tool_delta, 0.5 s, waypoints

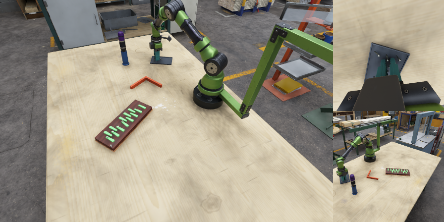R -61 653 1149, 0 100 0, -37 0 93, 12. Camera 1430, 1 72 70, 100 -1 0

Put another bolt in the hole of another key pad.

R500500502500500500488
